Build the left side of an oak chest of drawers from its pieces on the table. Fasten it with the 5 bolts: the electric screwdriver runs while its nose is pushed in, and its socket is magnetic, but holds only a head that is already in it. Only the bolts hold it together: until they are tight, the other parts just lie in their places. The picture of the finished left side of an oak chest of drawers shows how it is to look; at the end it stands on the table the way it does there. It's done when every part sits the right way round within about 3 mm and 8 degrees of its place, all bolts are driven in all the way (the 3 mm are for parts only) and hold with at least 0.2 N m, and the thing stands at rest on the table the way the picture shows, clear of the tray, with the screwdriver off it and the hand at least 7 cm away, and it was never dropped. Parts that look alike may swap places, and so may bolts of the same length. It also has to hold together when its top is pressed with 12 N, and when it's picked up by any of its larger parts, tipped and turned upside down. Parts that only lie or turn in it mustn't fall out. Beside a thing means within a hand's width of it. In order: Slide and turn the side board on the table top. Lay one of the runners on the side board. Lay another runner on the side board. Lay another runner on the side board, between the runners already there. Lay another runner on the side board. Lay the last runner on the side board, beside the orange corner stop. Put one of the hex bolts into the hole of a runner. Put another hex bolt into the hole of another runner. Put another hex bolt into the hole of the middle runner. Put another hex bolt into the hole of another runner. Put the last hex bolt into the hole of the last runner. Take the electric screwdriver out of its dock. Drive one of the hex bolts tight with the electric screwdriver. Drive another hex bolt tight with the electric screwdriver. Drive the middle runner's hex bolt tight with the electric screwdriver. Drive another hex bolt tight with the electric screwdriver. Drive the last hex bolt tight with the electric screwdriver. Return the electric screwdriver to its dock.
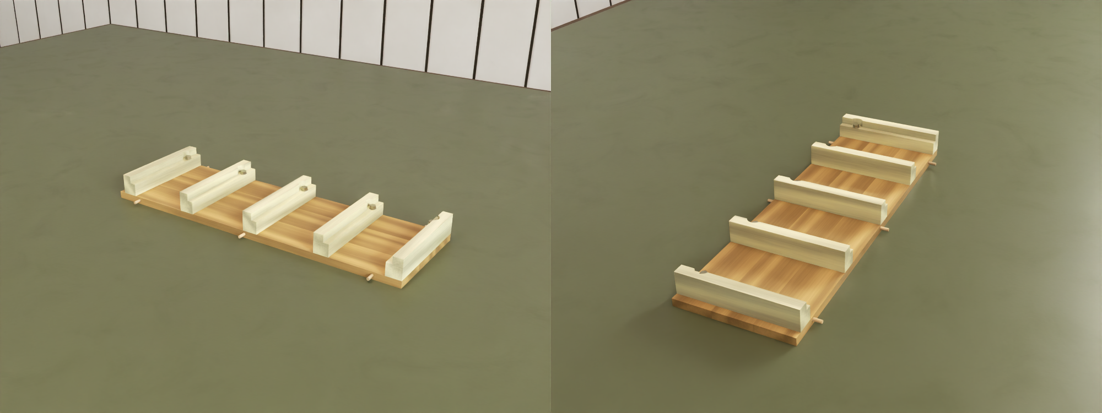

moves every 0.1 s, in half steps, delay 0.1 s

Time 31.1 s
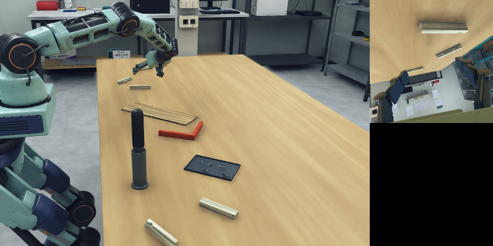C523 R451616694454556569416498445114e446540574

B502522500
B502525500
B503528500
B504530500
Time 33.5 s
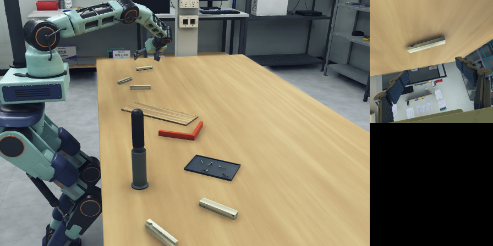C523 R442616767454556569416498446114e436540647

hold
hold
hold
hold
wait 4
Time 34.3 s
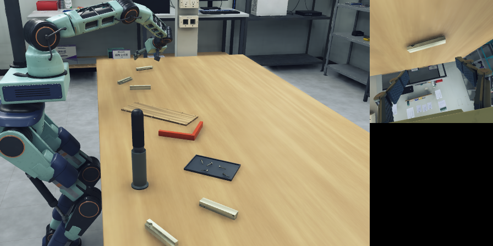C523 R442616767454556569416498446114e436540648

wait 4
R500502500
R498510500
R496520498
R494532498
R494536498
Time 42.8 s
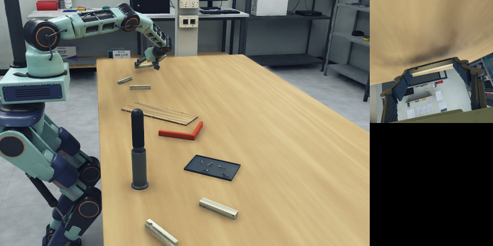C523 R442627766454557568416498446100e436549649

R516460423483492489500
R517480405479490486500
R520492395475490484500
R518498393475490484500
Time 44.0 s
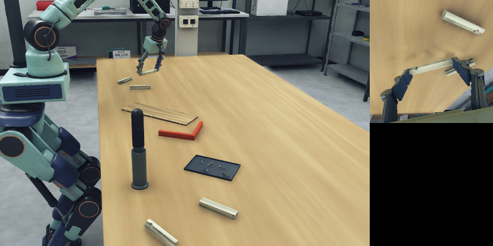C523 R453619703474593526427499432100e427502632

R520496393478490478500
R518496395478490478500
R520496399478490478500
R522498397480490478500e467468486
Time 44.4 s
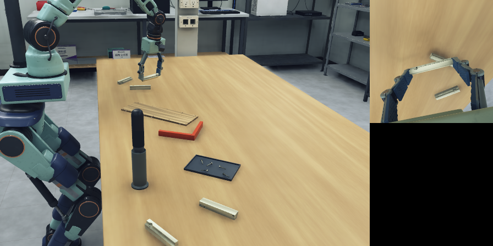C523 R457619680488599510432499427100e419492627

R522500395480490478500
R520500395480490478500
R518500399480492478500
R518500395480492476500
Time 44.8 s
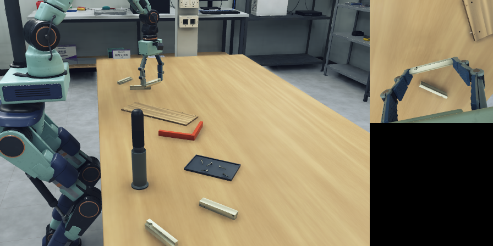C523 R462619657504600496437499422100e412485624

R518500395482490477500
R520500397482490477500
R520498397482492477500
R522496395482492475500
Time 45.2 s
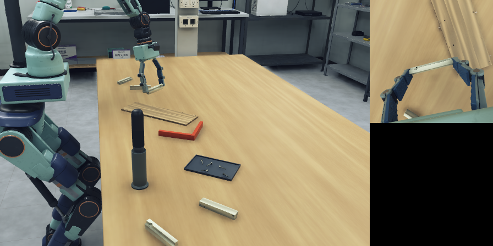C523 R466619634522596484442500418100e404481623

R522498391482490475500
R520502397484490475500
R517510405486492477500
R514518421488494479500
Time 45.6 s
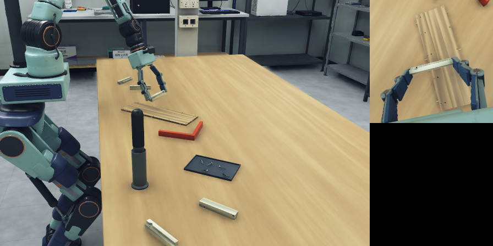C523 R470619611540589477448501414100e397481630

R514530447489496485500
R510536471493496489500e498594602
R507534488
R502524498498500498500
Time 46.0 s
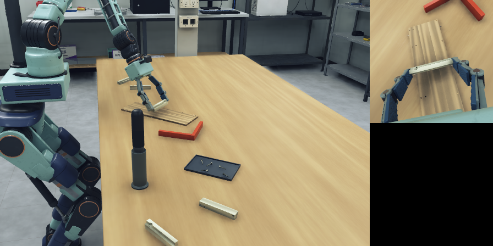C523 R472626601549583473451500413100e395498653

R500512500
hold
hold
hold
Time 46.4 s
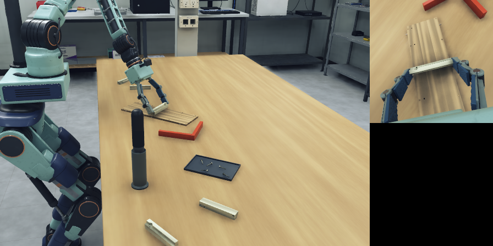C523 R472628601549583472451500413100e396503658

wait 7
R500502500
R500506500
R500508500
R500508500
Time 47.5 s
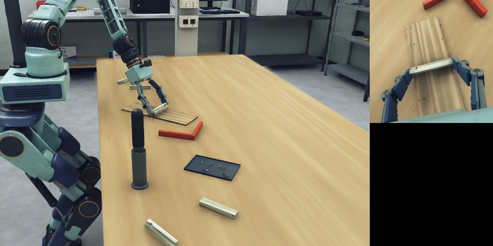C523 R472629601549583472451500413100e396504658

R500508500
R502508500
R502508502
R500508502
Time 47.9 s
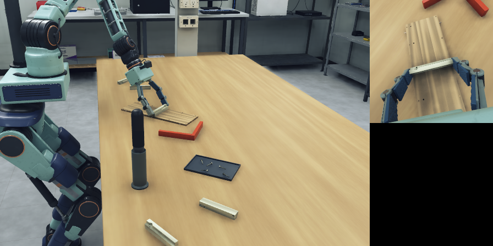C523 R473631601549583472451500413100e396506659

R500498500
hold
R500498498
hold
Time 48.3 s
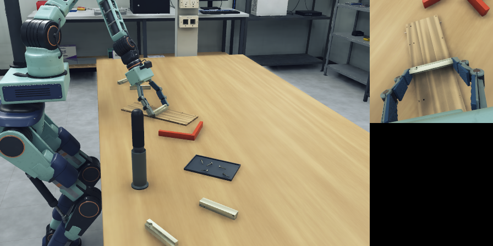C523 R473631601549583473451500413100e397506659

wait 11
R500502500
hold
R500504502
hold
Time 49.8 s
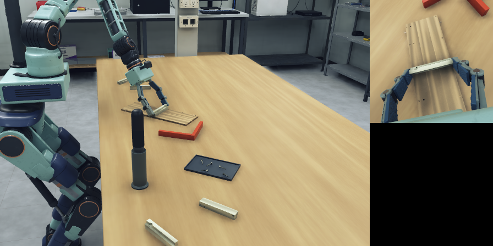C523 R473631601549583472451500413100e397506659

R500502500
hold
hold
R498502502
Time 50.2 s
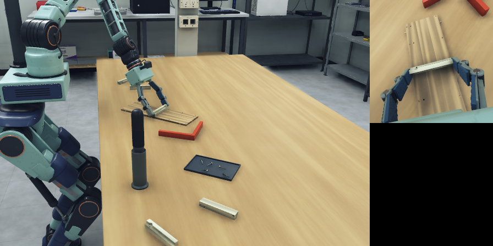C523 R473631601549583472451500413100e397506659

R500502502
hold
R500500500
hold
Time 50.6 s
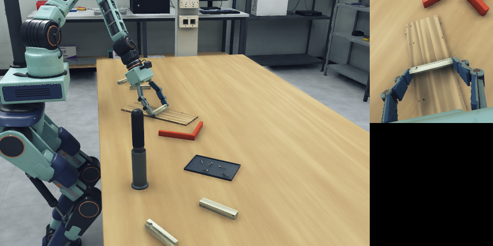C523 R472631601549582472451500413100e396506660

R500502500500498500500
hold
R500502500500502500500
hold
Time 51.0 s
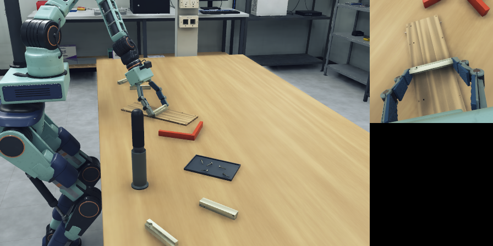C523 R472631601549582472451500413100e396506660

hold
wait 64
R500502500502500500514
hold
hold
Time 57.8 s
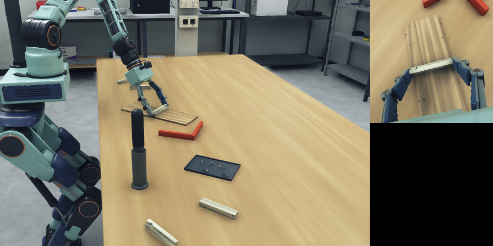C523 R472631601549583472451500413103e396506659

R500500500500500500500
R500498500
R500488500
R498476502500500502500
